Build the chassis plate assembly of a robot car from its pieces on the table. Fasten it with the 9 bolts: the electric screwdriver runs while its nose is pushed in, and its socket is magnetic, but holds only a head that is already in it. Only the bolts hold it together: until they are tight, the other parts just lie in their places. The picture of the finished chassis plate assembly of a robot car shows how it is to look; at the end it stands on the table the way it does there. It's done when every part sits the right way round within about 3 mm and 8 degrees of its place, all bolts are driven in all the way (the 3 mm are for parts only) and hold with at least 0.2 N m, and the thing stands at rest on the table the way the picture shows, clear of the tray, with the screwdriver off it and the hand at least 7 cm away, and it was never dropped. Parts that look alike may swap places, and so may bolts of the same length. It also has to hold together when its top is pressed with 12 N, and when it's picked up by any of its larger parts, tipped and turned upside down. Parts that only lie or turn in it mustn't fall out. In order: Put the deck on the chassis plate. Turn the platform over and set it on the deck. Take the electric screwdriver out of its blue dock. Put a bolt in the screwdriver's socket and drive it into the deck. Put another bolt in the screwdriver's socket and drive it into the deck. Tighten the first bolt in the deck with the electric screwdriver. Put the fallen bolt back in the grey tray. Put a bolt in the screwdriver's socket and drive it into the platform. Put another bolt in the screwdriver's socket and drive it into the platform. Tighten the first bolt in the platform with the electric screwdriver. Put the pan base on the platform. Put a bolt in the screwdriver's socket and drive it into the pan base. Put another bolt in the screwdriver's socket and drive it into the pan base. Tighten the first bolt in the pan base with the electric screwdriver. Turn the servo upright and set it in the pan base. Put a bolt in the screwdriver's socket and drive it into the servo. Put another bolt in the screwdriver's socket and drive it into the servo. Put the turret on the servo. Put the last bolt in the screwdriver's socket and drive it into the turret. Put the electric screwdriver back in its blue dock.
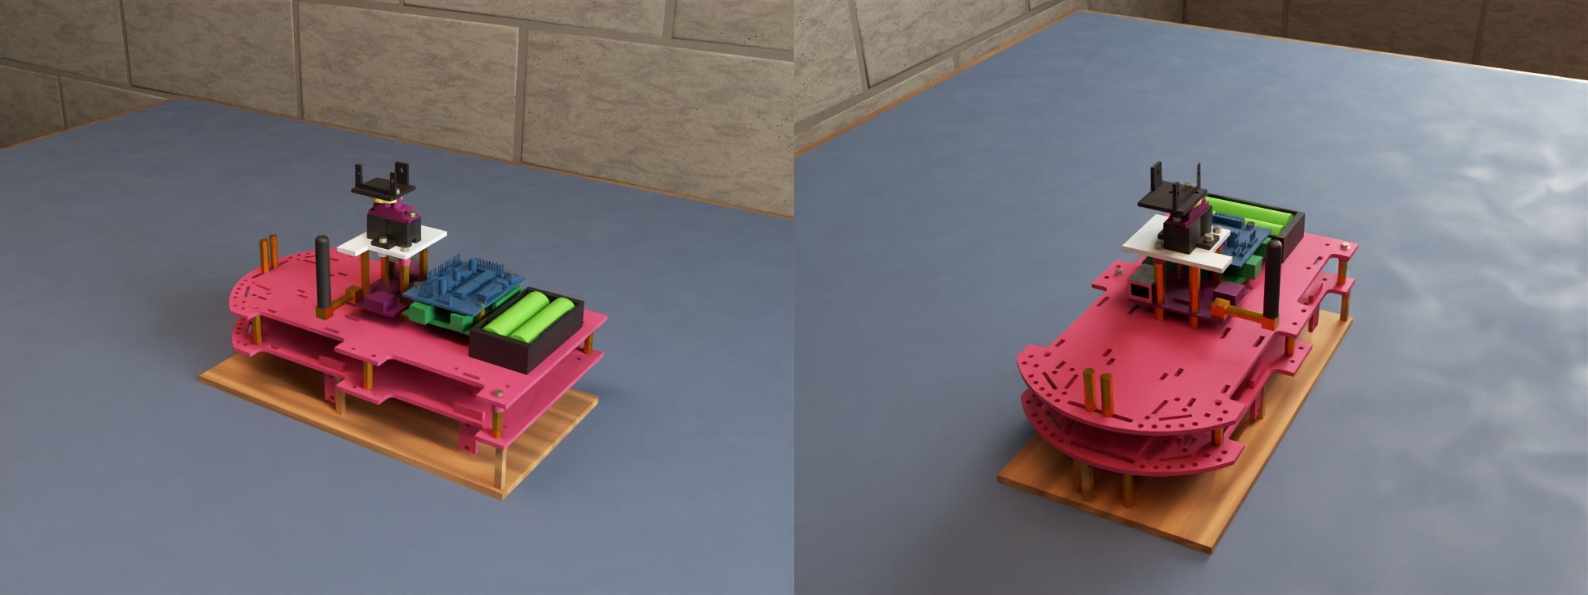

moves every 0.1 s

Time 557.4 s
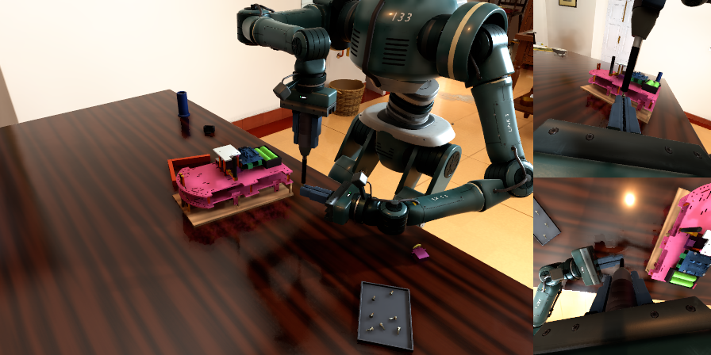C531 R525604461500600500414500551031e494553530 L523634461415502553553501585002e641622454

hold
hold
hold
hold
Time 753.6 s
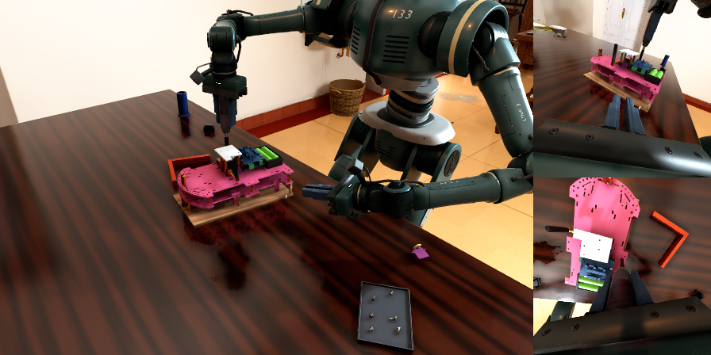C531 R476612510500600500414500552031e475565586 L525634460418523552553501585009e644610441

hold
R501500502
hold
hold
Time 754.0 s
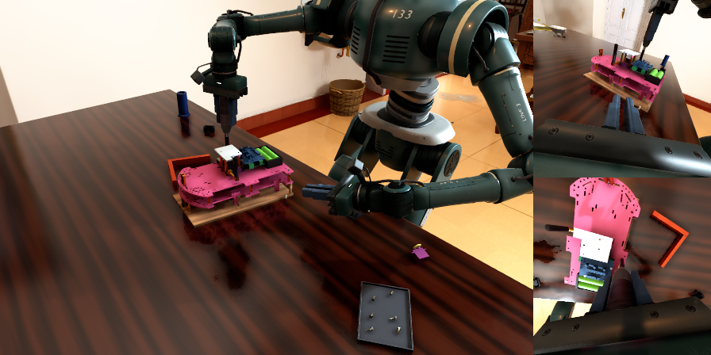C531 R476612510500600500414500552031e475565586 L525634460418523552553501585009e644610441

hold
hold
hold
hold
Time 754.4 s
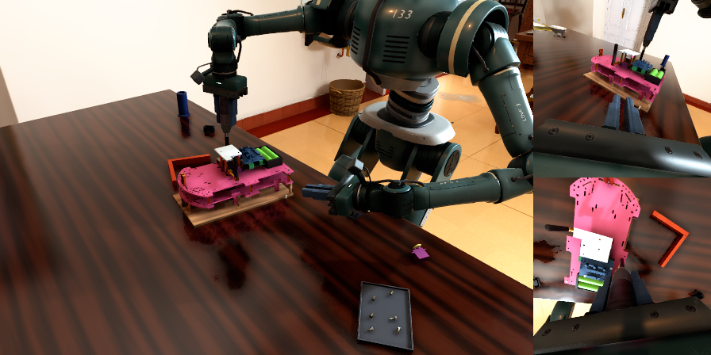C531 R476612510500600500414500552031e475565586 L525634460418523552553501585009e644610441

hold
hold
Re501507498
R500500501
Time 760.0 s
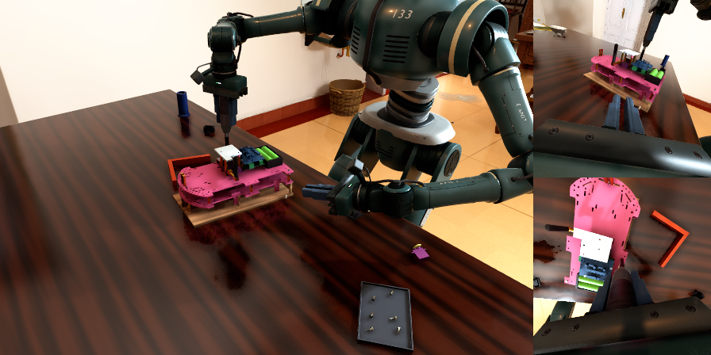C531 R476612510500600500414500552031e475567586 L525634460418523552553501585009e644610441

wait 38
R500500500
hold
R500501499
hold
hold
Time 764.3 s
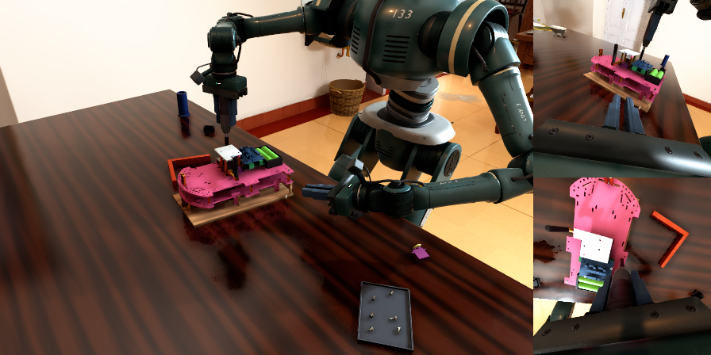C531 R476612510500600501414500552031e475567586 L525634460418523552553501585009e644610441

hold
hold
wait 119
R500503500
R500504500
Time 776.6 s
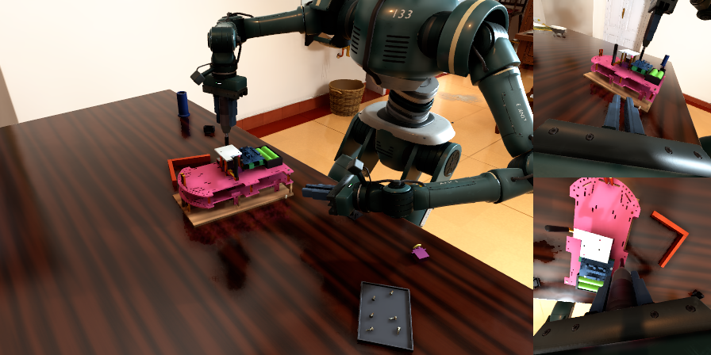C531 R476612510500600501414500552031e475567585 L525634460418523552553501585009e644610441

R500504500
R500504501
R500505501
hold
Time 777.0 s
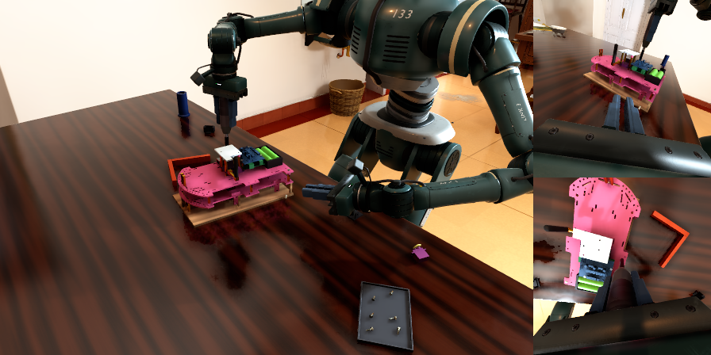C531 R476613510500600500414500552031e475567586 L525634460418523552553501585009e644610441

hold
R500505500
hold
hold
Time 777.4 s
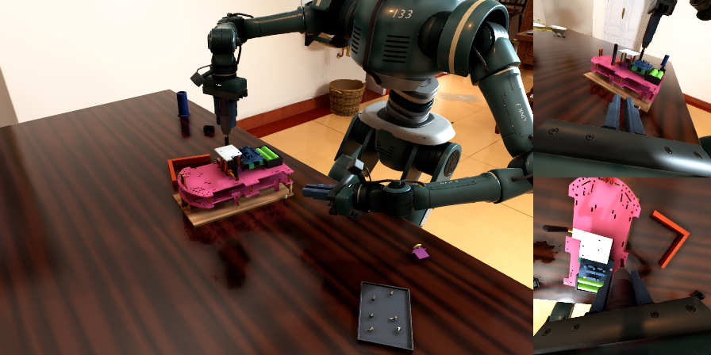C531 R476613510500600501414500552031e475568585 L525634460418523552553501585009e644610441

R500505501
hold
hold
R500505500
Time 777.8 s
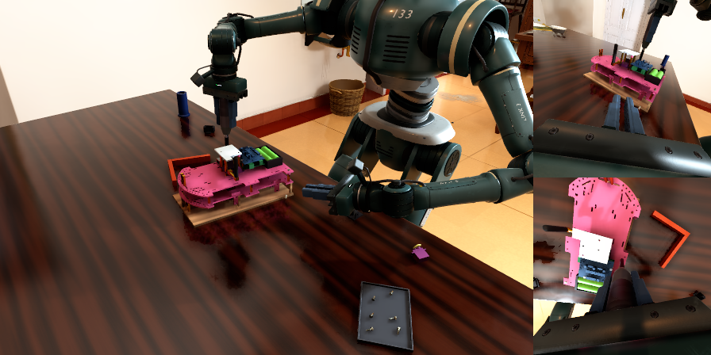C531 R476614510500600500414500552031e475568586 L525634460418523552553501585009e644610441

hold
hold
R500505501
hold
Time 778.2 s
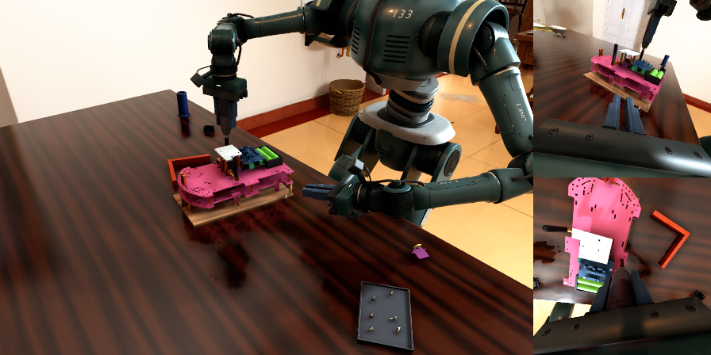C531 R476614510500600501414500552031e475568586 L525634460418523552553501585009e644610441

hold
R500505500
hold
R500506500
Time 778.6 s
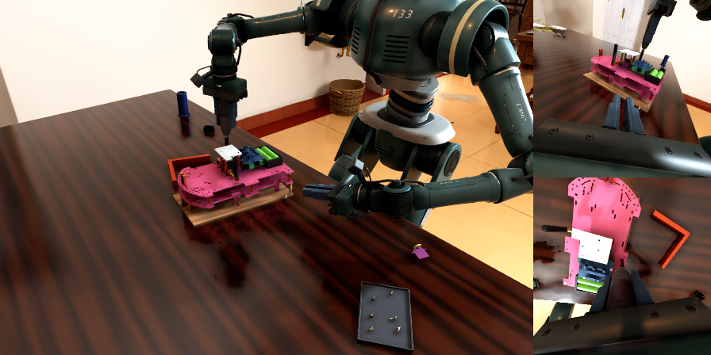C531 R476614510500600501414500552031e475568586 L525634460418523552553501585009e644610441

hold
R500505501
hold
hold
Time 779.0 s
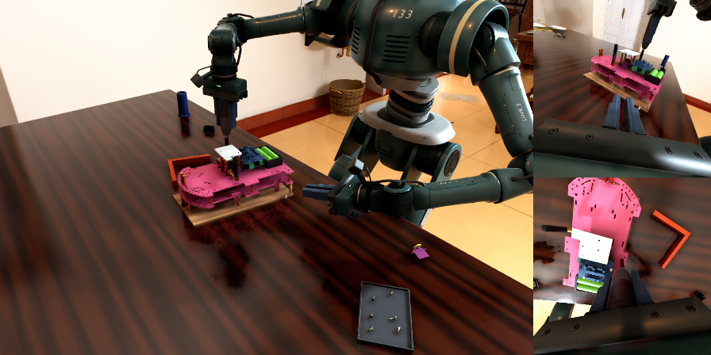C531 R476614510500600500414500552031e475568586 L525634460418523552553501585009e644610441

R500505500
R500506500
hold
hold
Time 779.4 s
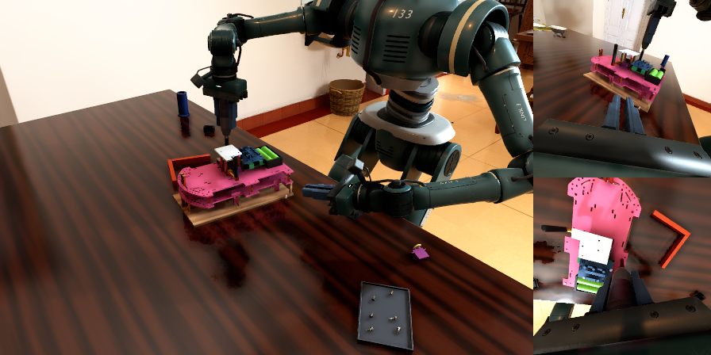C531 R476614510500600501414500552031e475568585 L525634460418523552553501585009e644610441

hold
hold
hold
hold
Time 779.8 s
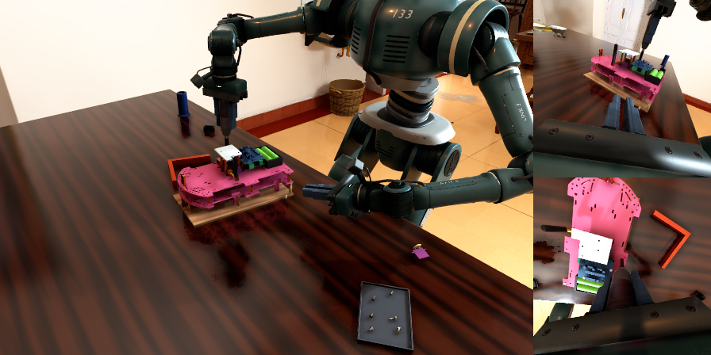C531 R476614510500600501414500551031e475568585 L525634460418523552553501585009e644610441

hold
R500506501
hold
hold
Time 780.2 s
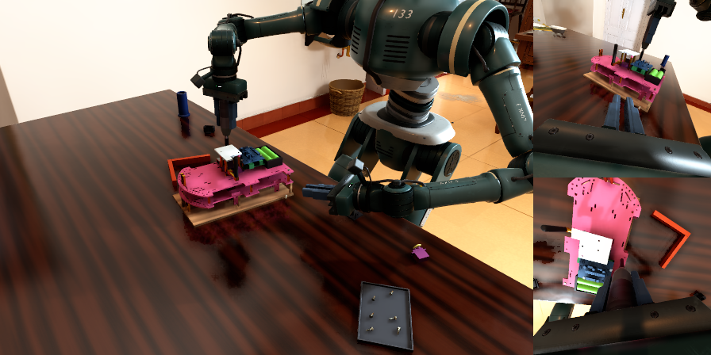C531 R476614510500600500414500552031e475568586 L525634460418523552553501585009e644610441

hold
hold
Re504521498
hold
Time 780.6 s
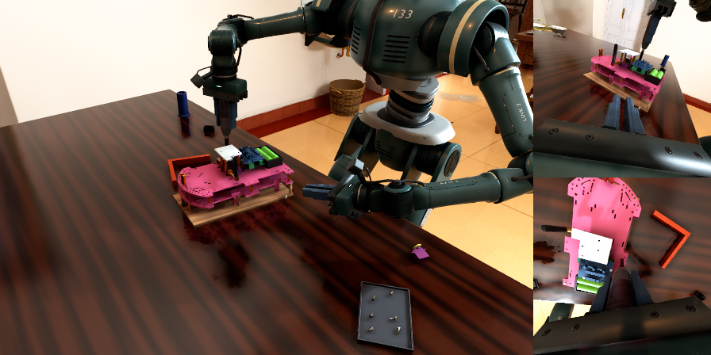C531 R476614510500600501414500552031e476571585 L525634460418523552553501585009e644610441

hold
hold
hold
hold
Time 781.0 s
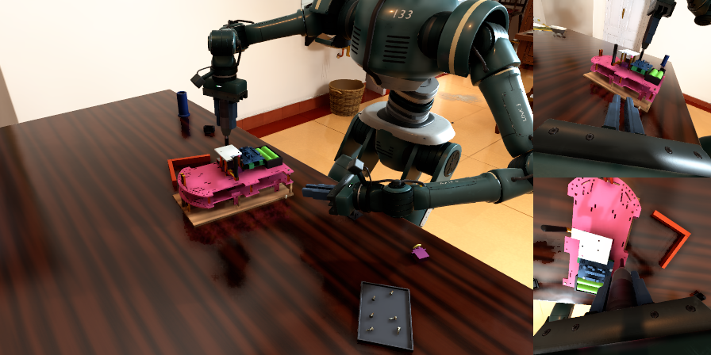C531 R476614510500600500414500552031e476573585 L525634460418523552553501585009e644610441

hold
hold
hold
hold
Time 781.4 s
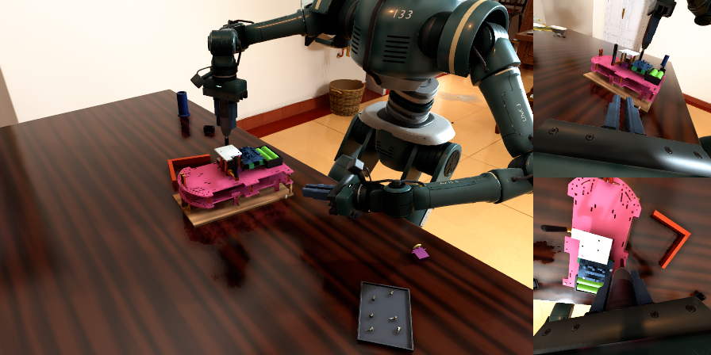C531 R476614510500600500414500552031e476573585 L525634460418523552553501585009e644610441

hold
hold
hold
hold
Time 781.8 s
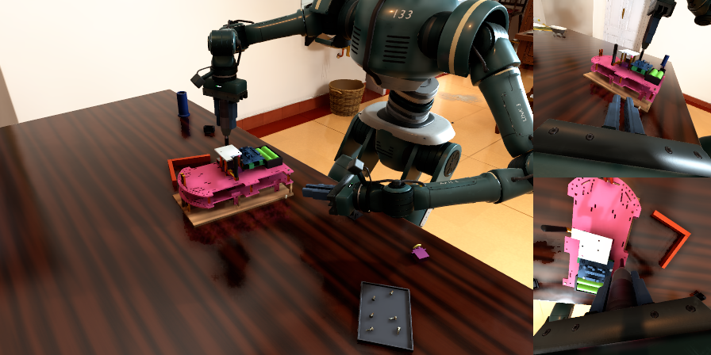C531 R476614510500600500414500552031e476573585 L525634460418523552553501585009e644610441

hold
hold
hold
hold
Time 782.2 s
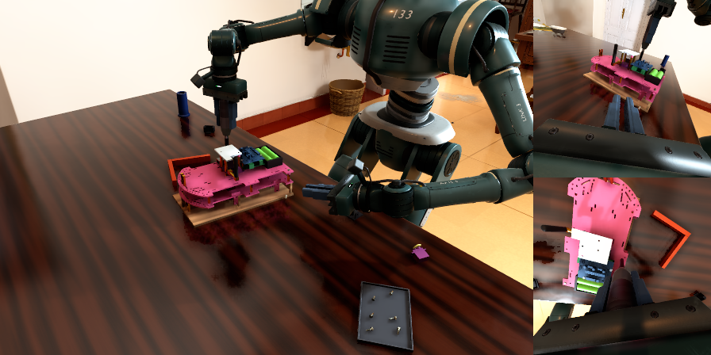C531 R476614510500600500414500552031e476573585 L525634460418523552553501585009e644610441

hold
hold
hold
hold
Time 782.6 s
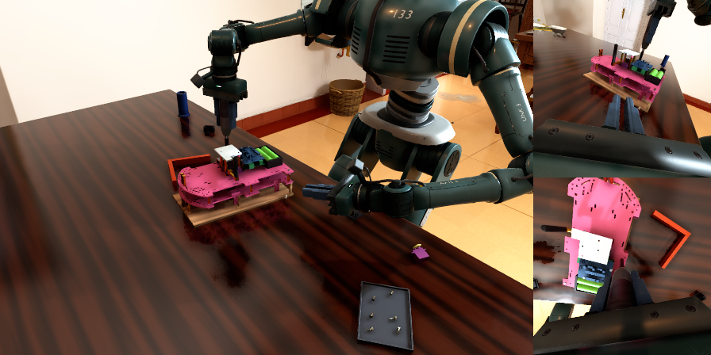C531 R476614510500600500414500552031e476573585 L525634460418523552553501585009e644610441

hold
hold
hold
hold
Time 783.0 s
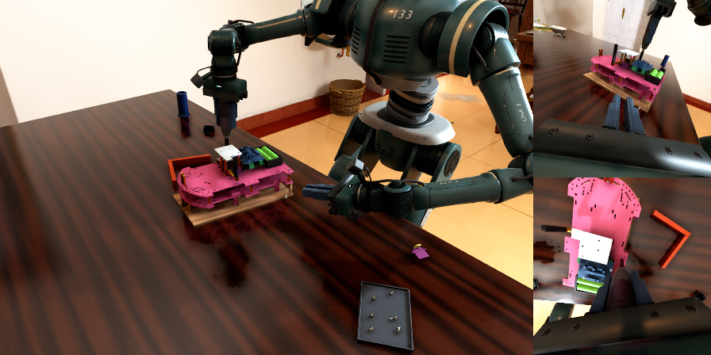C531 R476614510500600500414500552031e476573585 L525634460418523552553501585009e644610441

hold
hold
hold
hold
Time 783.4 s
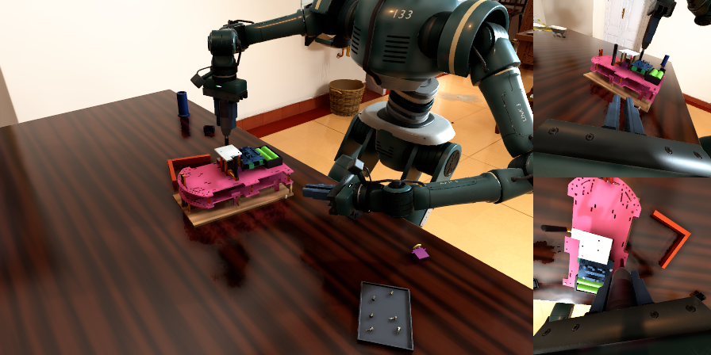C531 R476614510500600500414500552031e476573585 L525634460418523552553501585009e644610441

hold
hold
hold
hold
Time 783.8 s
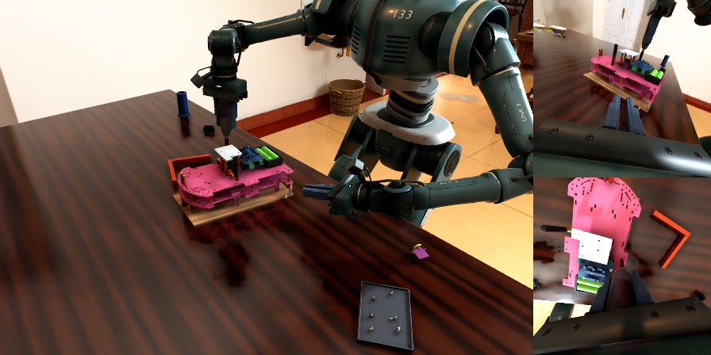C531 R476614510500600500414500552031e476573585 L525634460418523552553501585009e644610441

hold
hold
hold
hold
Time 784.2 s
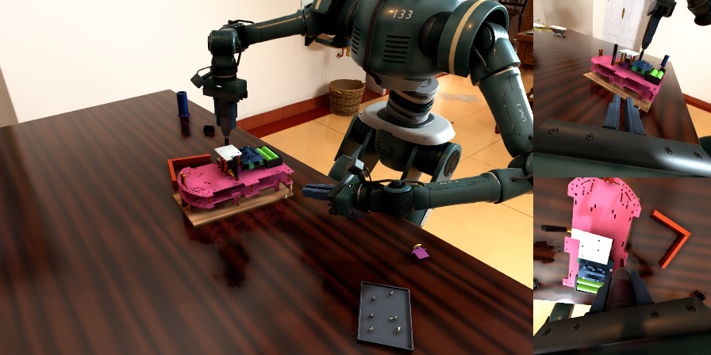C531 R476614510500600500414500552031e476573585 L525634460418523552553501585009e644610441

hold
hold
hold
hold
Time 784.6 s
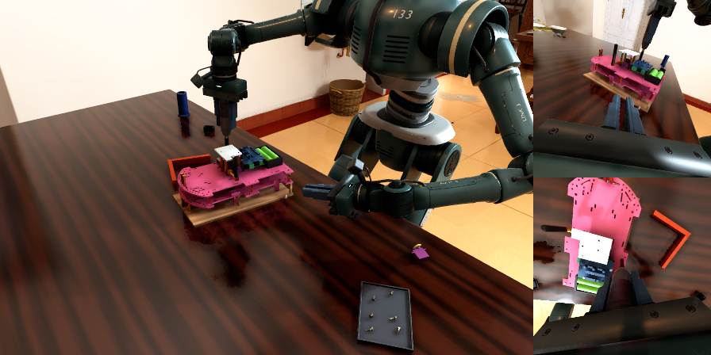C531 R476614510500600500414500552031e476573585 L525634460418523552553501585009e644610441

hold
R500502501
R500496501
R500487501
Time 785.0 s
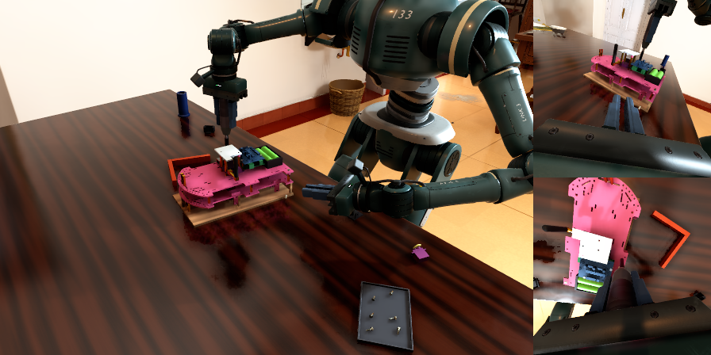C531 R476613510500600500414500552031e476572585 L525634460418523552553501585009e644610441

R500478500
R502464499e496474496
R505456497e495460497
R517461493e496460493
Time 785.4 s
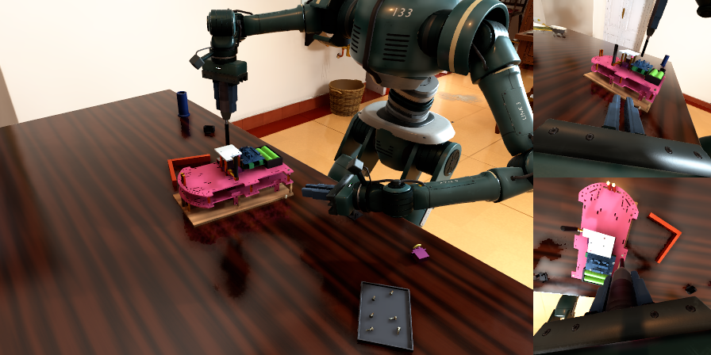C531 R476600510500600501414500552031e475562584 L525633460418523552553501585009e644609442

R533475487
R544487482e500483478
R548493480e501483474 Le501502499
R550498480
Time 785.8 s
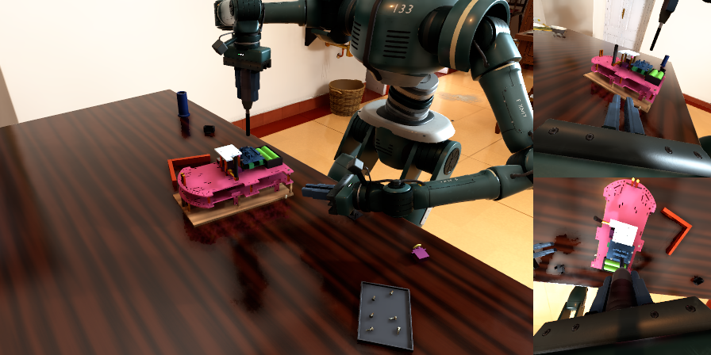C531 R493593503500600501414500552031e475553575 L525634460418523552553501585009e644609442

R550501481
R547504481
R544514483
R532522487
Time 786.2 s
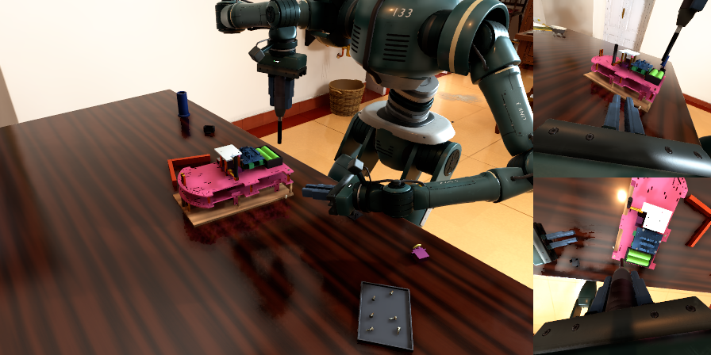C531 R514596495500600501414499552031e477553560 L525634460418523552553501585009e644610442

R516528494
R505526498
R501520500
R500511500
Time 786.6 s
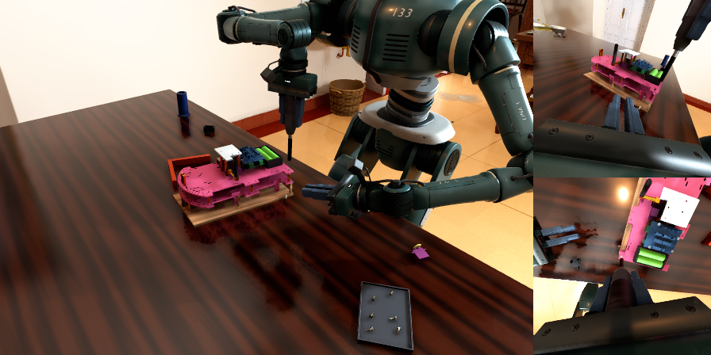C531 R518606493500600501414500552031e478559557 L525634460418523552553501585009e644610442

hold
hold
hold
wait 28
R500500500
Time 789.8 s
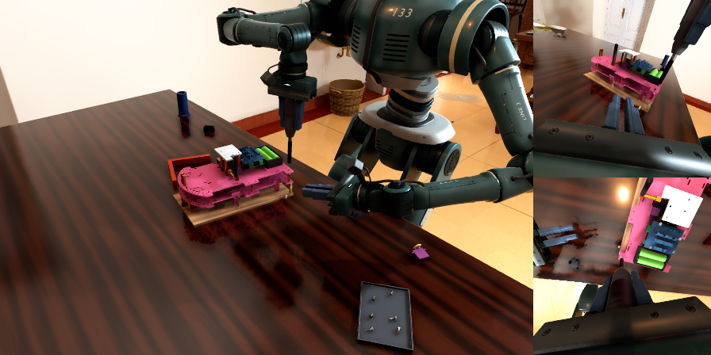C531 R518608493500600501414500552031e478559558 L525634460418523552553501585009e644610442

R500502499
R500504499
R500505499
R500505500
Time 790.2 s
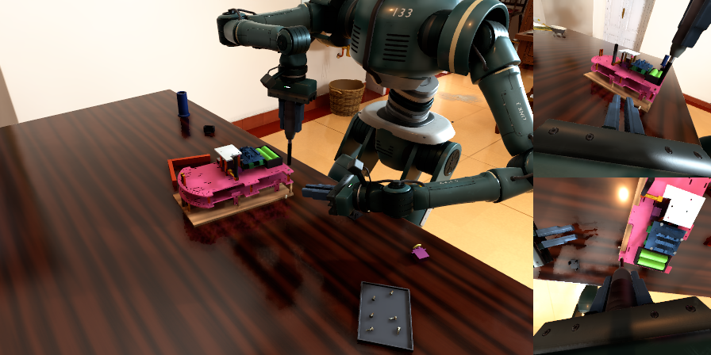C531 R518609493500600501414500552031e478560558 L525634460418523552553501585009e644610442

R500504500
R500504500
R500504500
R500504500
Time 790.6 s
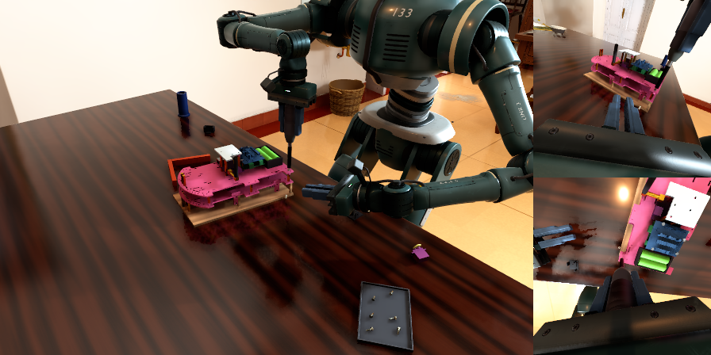C531 R518611493500600501414500552031e478561558 L525634460418523552553501585009e644610442

R499503500
R499502500
R500502500
R500499500
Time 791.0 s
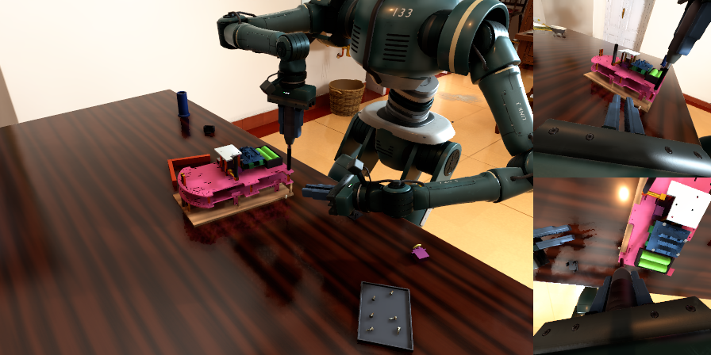C531 R518612493501600501414500552031e478562558 L525634460418523552553501585009e644610442

hold
hold
hold
hold
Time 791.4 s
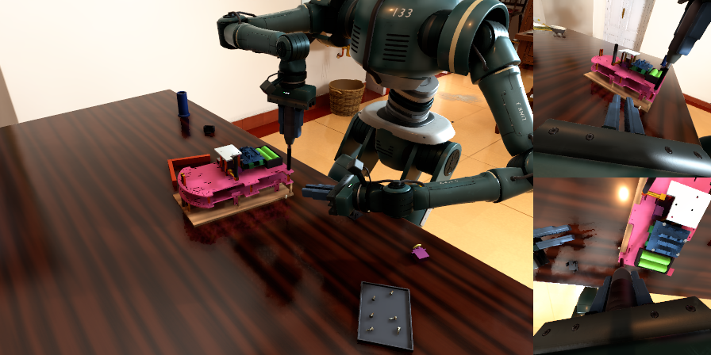C531 R518612493500600501414500552031e478562558 L525634460418523552553501585009e644610442

hold
hold
hold
hold
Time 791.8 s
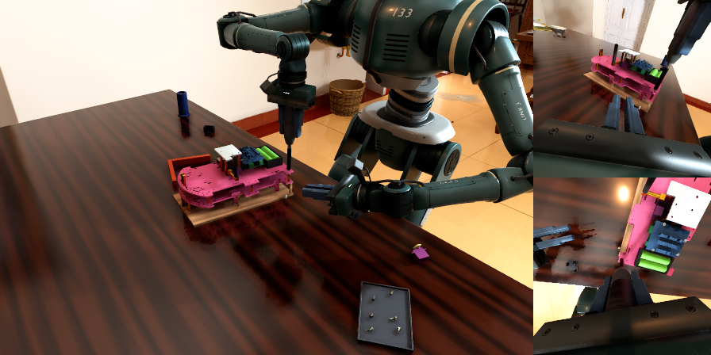C531 R518612493500600501414500552031e478562558 L525634460418523552553501585009e644610442

hold
hold
R500500500
R500503500
R500505500
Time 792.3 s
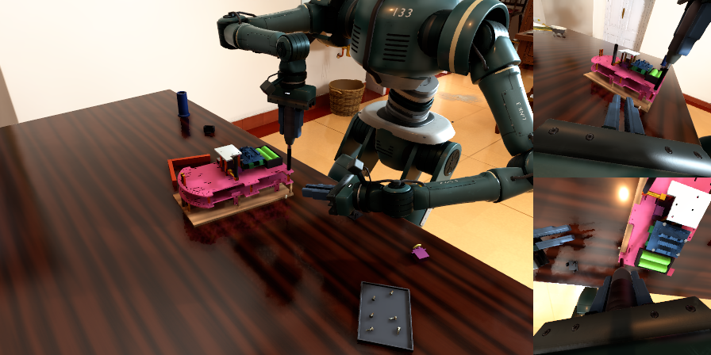C531 R518613493500600501414500552031e478562558 L525634460418523552553501585009e644610442

R500506500
R500504500
R500504500
R500505500
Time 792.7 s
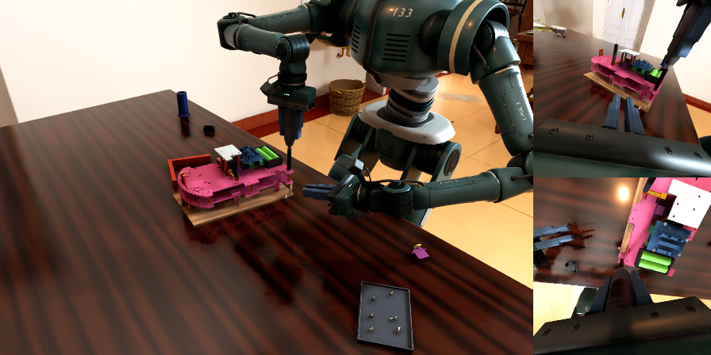C531 R518614493500600501414500552031e478562558 L525634460418523552553501585009e644610442

hold
hold
R500504500
R500505500
